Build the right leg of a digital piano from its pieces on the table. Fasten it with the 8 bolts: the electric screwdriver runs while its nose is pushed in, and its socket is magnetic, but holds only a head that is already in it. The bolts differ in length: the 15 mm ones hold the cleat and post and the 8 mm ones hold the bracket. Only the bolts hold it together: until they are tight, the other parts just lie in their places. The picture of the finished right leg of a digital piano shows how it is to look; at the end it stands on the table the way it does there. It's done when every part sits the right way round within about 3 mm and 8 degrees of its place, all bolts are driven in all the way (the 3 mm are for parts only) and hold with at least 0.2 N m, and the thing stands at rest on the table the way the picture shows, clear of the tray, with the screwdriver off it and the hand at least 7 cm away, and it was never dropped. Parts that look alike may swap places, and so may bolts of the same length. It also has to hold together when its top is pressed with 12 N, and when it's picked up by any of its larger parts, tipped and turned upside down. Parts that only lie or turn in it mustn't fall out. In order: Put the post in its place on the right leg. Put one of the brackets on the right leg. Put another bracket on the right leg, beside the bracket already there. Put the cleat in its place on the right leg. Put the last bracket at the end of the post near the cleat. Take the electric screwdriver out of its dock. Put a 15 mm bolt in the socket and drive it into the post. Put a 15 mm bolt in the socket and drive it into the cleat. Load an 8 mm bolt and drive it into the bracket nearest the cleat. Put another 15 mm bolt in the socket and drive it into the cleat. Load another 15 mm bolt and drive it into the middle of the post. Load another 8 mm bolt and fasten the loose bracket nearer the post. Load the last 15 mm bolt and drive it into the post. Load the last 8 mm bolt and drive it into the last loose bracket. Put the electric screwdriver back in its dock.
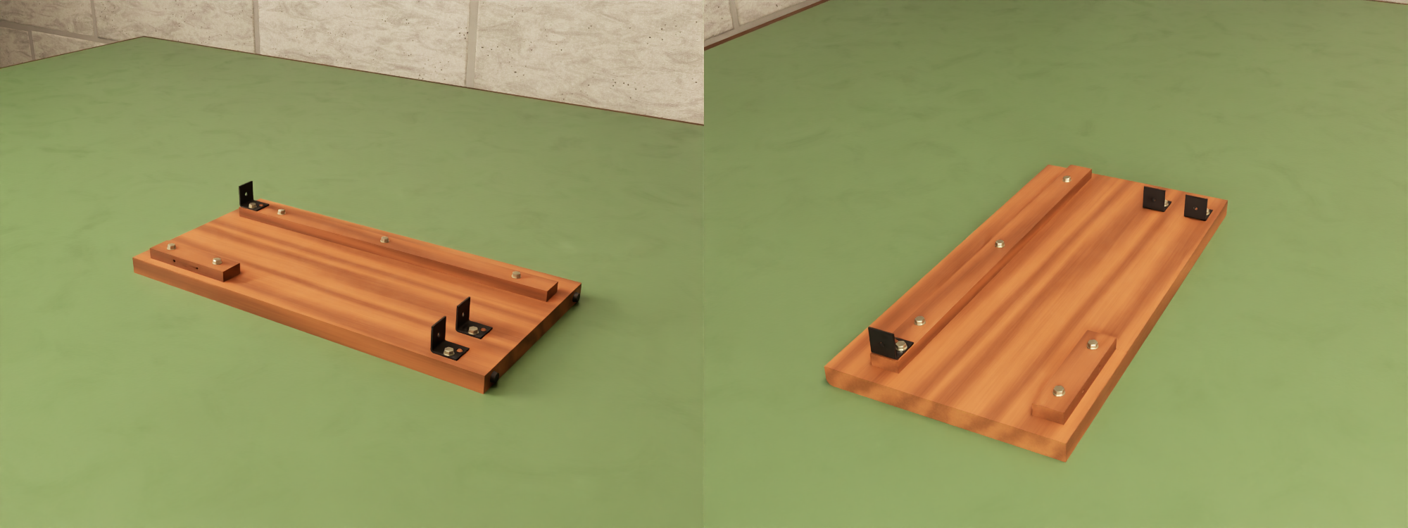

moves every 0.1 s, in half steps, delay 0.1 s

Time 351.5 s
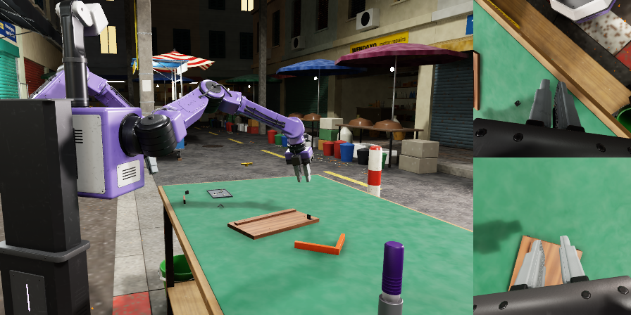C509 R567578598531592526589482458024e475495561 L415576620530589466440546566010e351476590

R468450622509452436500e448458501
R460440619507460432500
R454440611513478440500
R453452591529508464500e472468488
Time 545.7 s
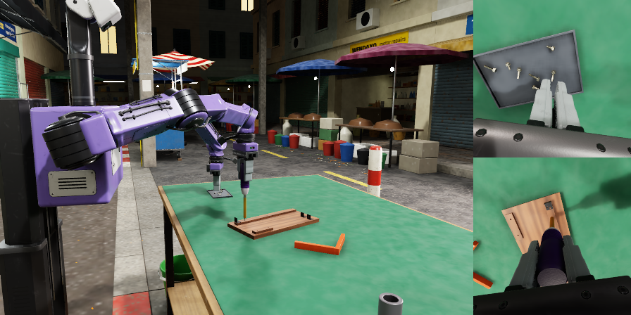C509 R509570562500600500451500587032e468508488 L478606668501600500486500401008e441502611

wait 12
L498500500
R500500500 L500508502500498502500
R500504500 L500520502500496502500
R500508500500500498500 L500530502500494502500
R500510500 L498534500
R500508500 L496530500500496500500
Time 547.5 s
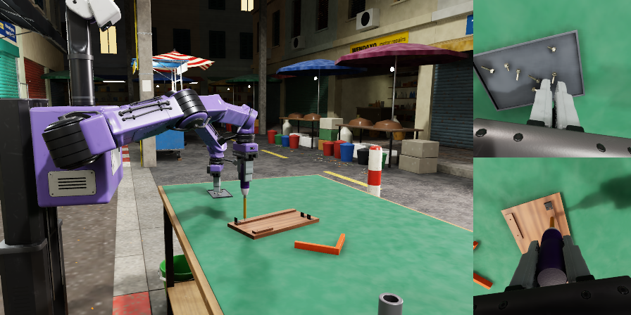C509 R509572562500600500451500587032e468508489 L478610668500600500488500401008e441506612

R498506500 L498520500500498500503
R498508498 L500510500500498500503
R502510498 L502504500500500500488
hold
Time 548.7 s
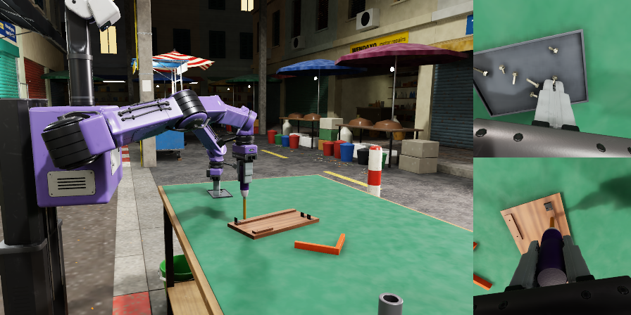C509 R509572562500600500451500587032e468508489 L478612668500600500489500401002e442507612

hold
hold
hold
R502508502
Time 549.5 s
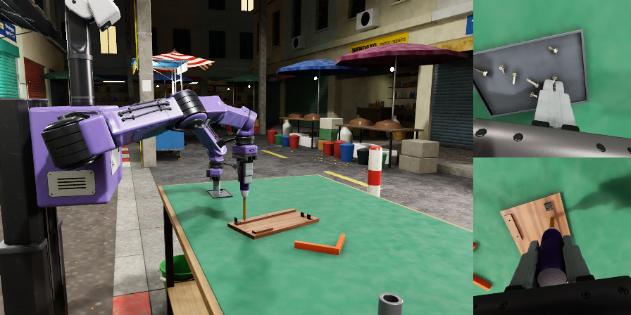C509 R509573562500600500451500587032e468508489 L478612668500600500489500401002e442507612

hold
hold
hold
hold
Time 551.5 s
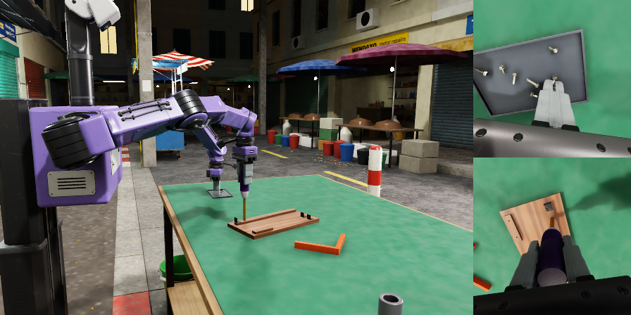C509 R509574561500600500451500587032e469509488 L478612668500600500489500401002e442507612

R502508502
hold
hold
hold
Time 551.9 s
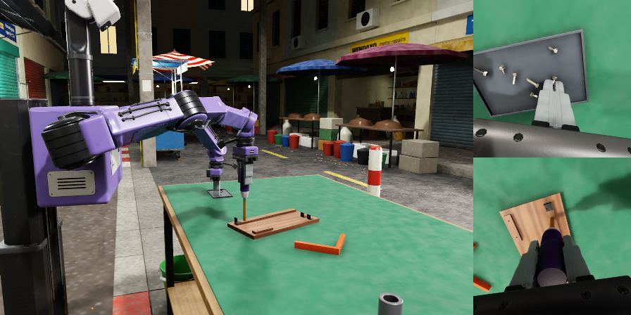C509 R509574561500600500451500587032e469509489 L478612668500600500489500401002e442507612

R502508500
hold
hold
hold
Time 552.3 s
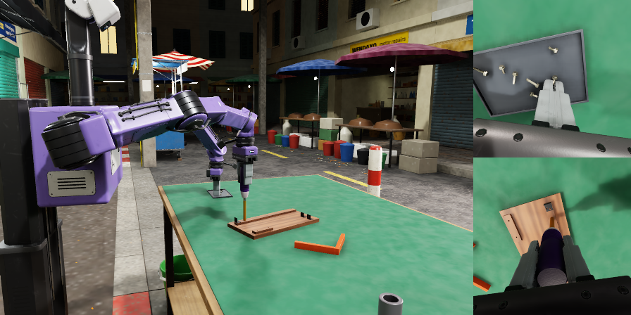C509 R509574561500600500451500587032e469509488 L478612668500600500489500401002e442507612

hold
R502508500
hold
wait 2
R502506500
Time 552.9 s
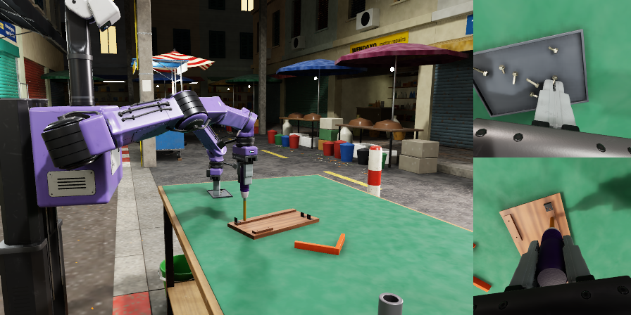C509 R509574561500600500451500587032e469509488 L478612668500600500489500401002e442507612

R502504500
R502500500
R502496500
hold
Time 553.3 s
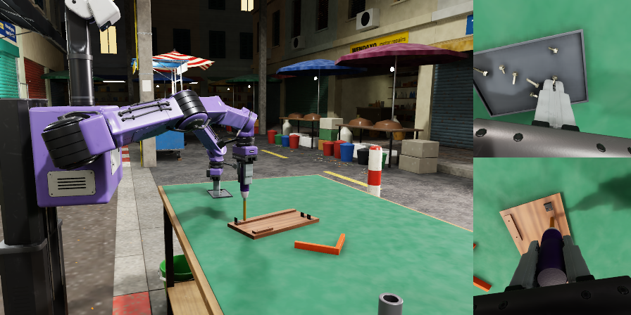C509 R509573561500600500451500587032e469508488 L478612668500600500489500401002e442507612

hold
hold
hold
hold
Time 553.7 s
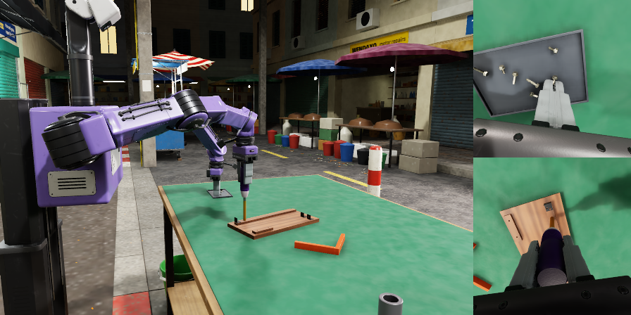C509 R509573561500600500451500587032e469508488 L478612668500600500489500401002e442507612

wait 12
R504500496502500500500
R506502490506500500500
R508502480514500504500
R514506470522500506500e537488423
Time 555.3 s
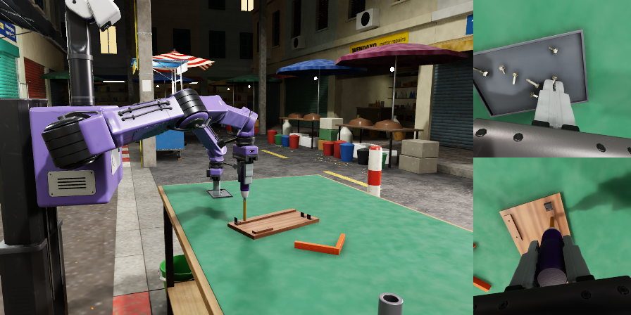C509 R509573561499600502451497587032e471507485 L478612668500600500489500401002e442507612

R515508460530500510500
R517510456536500509500
R517510452538500511500
R517514452538502511500
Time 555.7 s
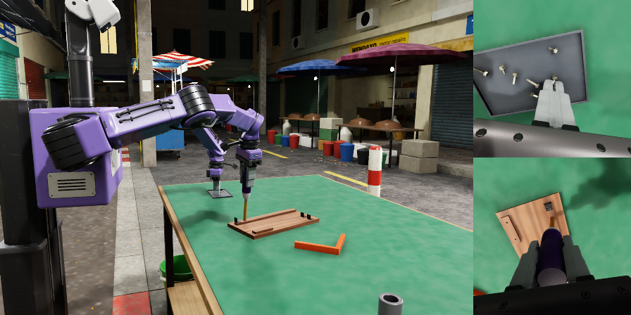C509 R511574554493598521452479585032e478506467 L478612668500600500489500401002e442508612

R517514454536502511500
R513508458532500510500
R509498466524500506500
R506486478
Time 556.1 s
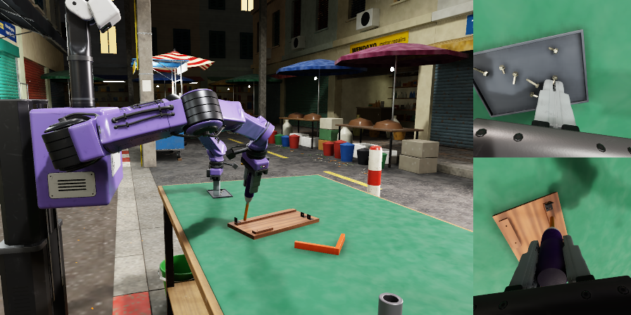C509 R514576547487591541454458578032e482509451 L478612668500600500489500401002e442508612

R502482488
R500488494502500502500
R500494498
hold
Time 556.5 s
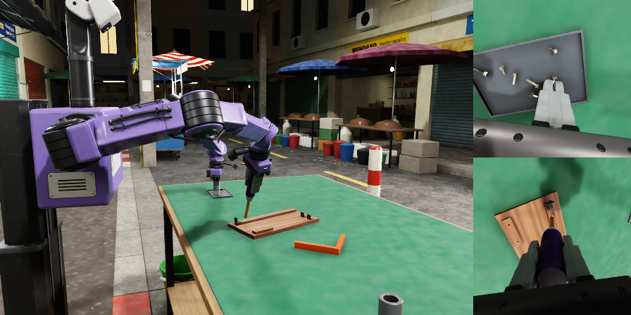C509 R514574544487589544454455577032e482509448 L478612668500600500489500401002e442508612

hold
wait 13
L500502500
R500490500 L498496500
R500478502 L496486500
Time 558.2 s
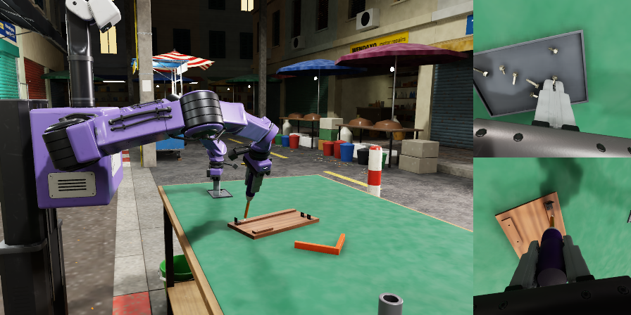C509 R514574544486589544454455577032e482509448 L478612668500600500489500401002e442507612

R492458516502502500500e496488504 L498466496
R482442532 L500448486
R465428561504502498500 L505438466498502500500
R453422581506502496500 L509440442496506500500
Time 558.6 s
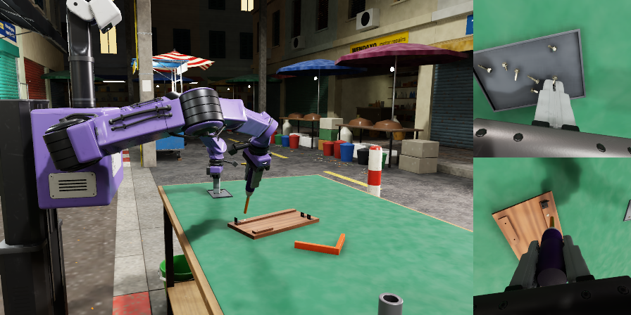C509 R513567548487588545455454577032e481506450 L478607667500600500489500401002e441502610

R445422597506502496500 L517448412486518496500
R443426597506502496500e483466562 L522458390478530494500
R453442581506502498500 L530468372464548489500
R469460558506502498500 L536478361456562483500
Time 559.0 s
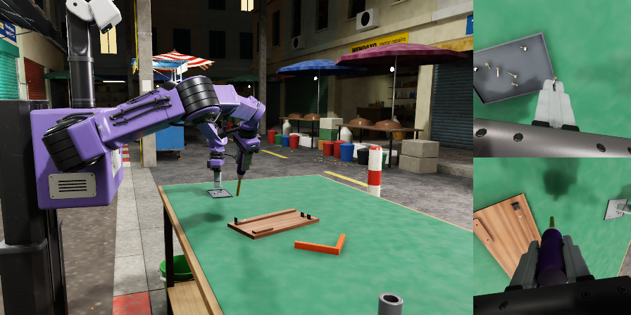C509 R504555563489587547455453576032e478500460 L481599653502600493478493403002e439491605

R485478534 L540486355450570475500
L540488355447572467500
L538488355447572461500
L534486355449570455500
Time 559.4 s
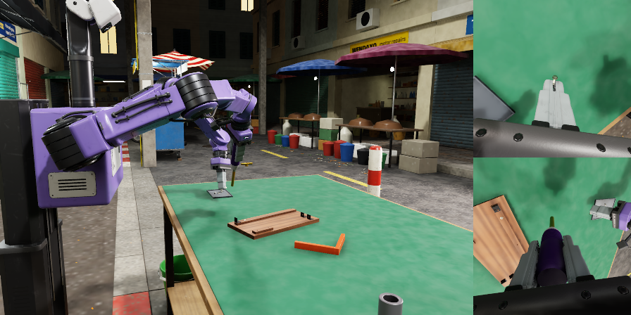C509 R501551569490586549455452575032e477499463 L487596630507593465441475423002e433490611

L532484356451566449500
L532480358451562445500
L530482368455556443500
L526484382459548445500
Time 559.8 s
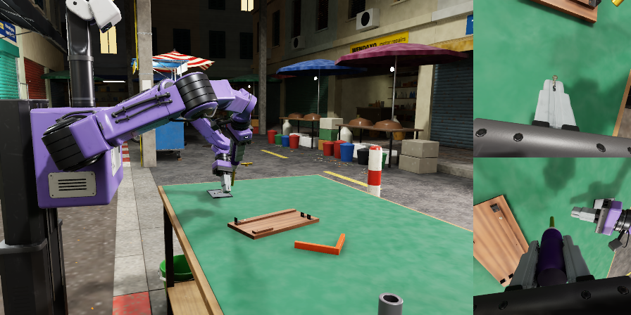C509 R501551569490586549455452575032e477499463 L492594607513577437412480457002e429495619

L521488410467536454500
L513492436475524466500
L507494464486514480500
L502498484
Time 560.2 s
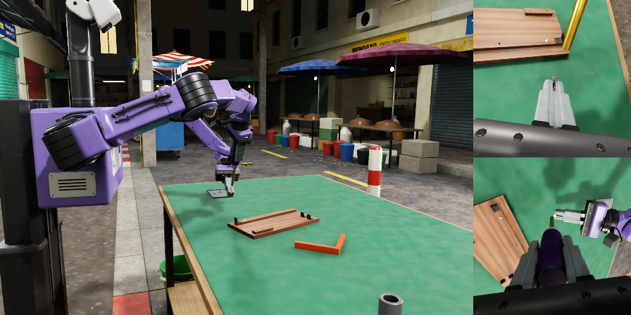C509 R501551569490586549455452575032e477499463 L496592592516561422402498479002e428501623

hold
hold
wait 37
R498500500
R498506504
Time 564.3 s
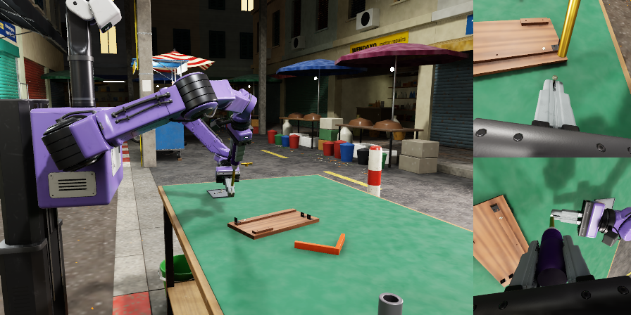C509 R501551569490586549455452575032e477499463 L496592591516559421402500481002e428501623

R498516508
R498526514
R498530516
R498526514
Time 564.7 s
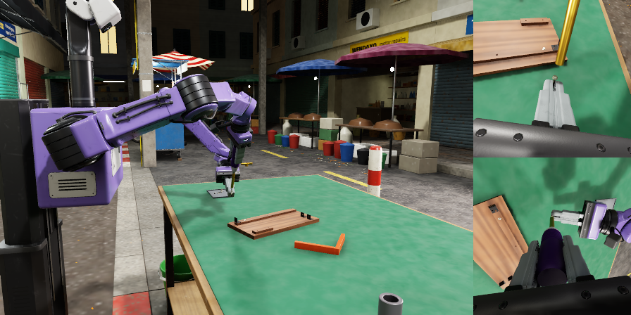C509 R501555571490586549455452575032e477500465 L496592591516559421402500481002e428501623

R500516510
R500508504
R502504502500494496500
R502500504504466480500
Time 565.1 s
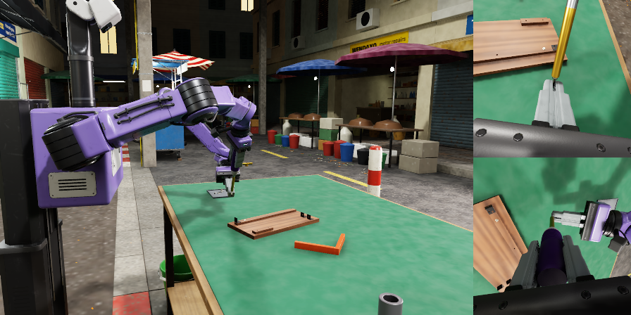C509 R501557572490586549455452575032e477502466 L496592591516559421402500480002e428501623

R502498506505434462500e506526506
R498496506509410448500
R494498504511400442500
R494500498513398440500
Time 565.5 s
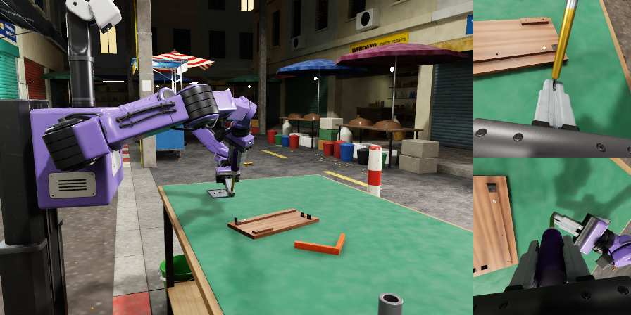C509 R501557573490587548418465545032e478506467 L496592591516559421402500481002e428501623

R498500496511406446500e512530490
R502500496506462480500
R506500500498526516500
R502498500493578544500
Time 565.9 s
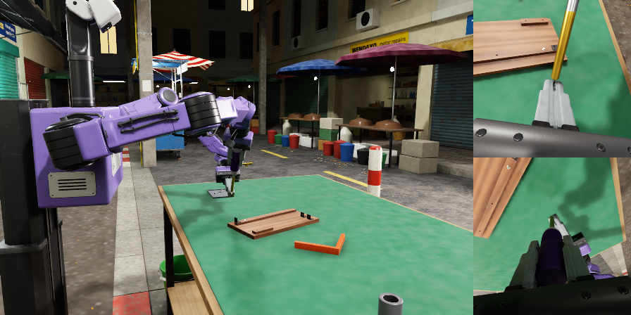C509 R501557573489587549404479516032e479509466 L496592591516559421402500480001e428501623

R496496500489600554500e490468504
R494498496489606556500
R498500494491594552500
R500500496496536520500
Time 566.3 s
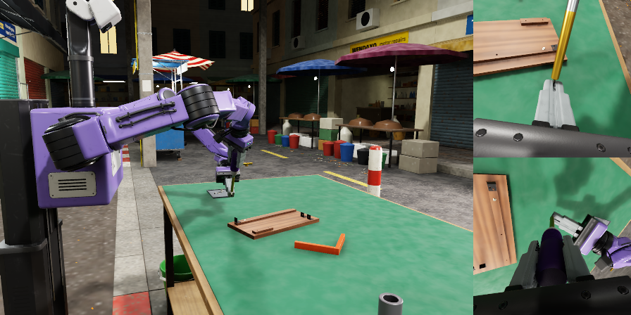C509 R501558573491587549438456565032e477503466 L496592591516559421402500481001e428501623

R502500500502470484500
R500498504507418454500e508528504
R500498504509396442500
R498498504511388438500
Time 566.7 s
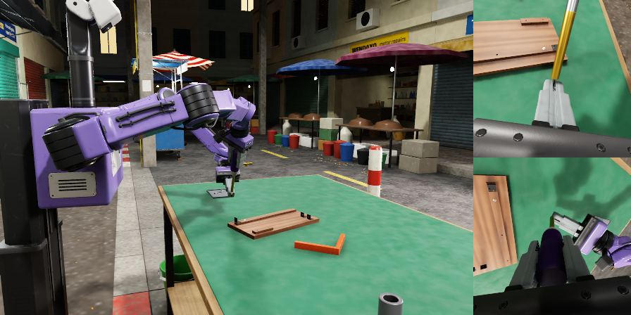C509 R501558573490587549416466543032e478506467 L496592591516559421402500481001e428501623

R498498502511394440500e510534500
R498498502505440466500
R500500500502490494500
R502498500500518510500
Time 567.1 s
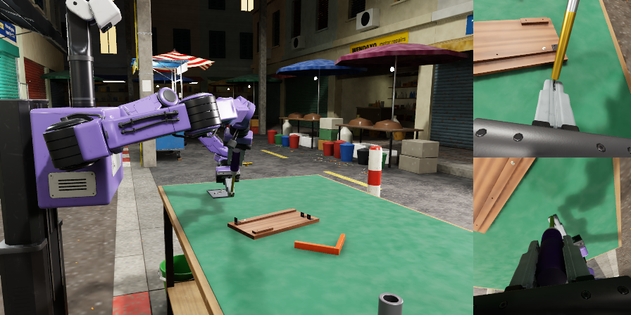C509 R500557573490587548401488502032e479510467 L496592591516559421402500481001e428501623

R502498498
R500496498
R500496498
hold
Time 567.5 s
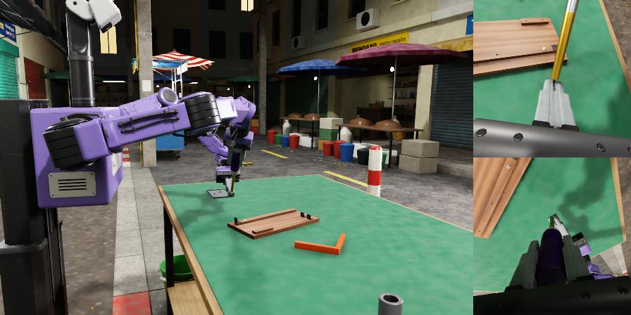C509 R501557573490587548402483511032e479509466 L496592591516559421402500481001e428501623

hold
hold
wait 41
L500500500500500500514
L500500498500500500508
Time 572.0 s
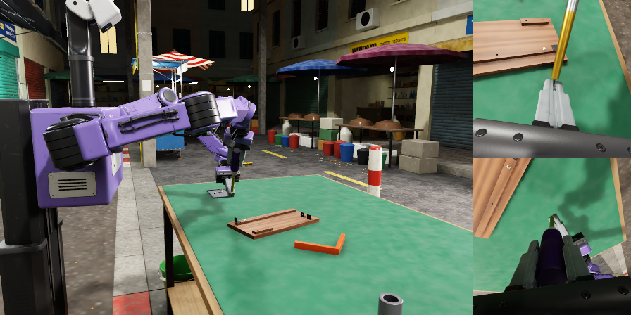C509 R501557573490587548402483511032e479509466 L496592591516559421402500480003e428501623

hold
hold
R500496498 L498498504
R500492496 L498496510
R502488492 L494494524502502496500
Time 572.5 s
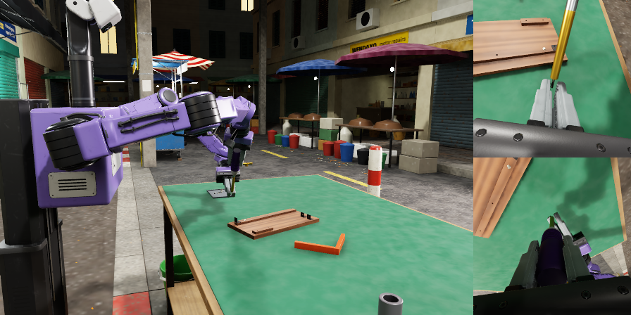C509 R501557573490587548402483511032e479509466 L496592591516559421402500481008e428501623

R506482484496500500500 L493492538504508490500
R518484470490500498500 L489494554510518478500
R535490453480500496500 L485498566517536462500
R557502435470500494500e494490510 L483504576525554444500
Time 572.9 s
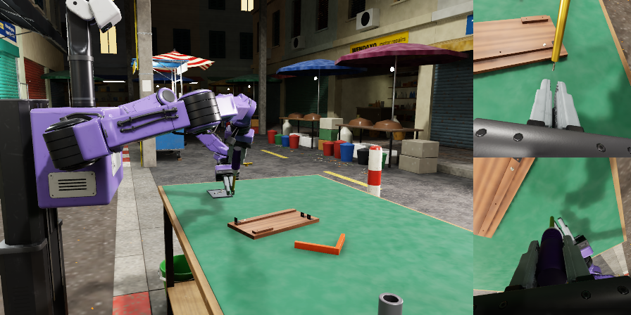C509 R502555570491588546402484511032e479507465 L494591598516560422401508486008e425502625

R579508417460500491500 L479506580531570432500
R593518405452500491500 L477510582533582423500
R597522401448500489500 L473512582533588421500
R589526407452500491500 L473514584533594423500
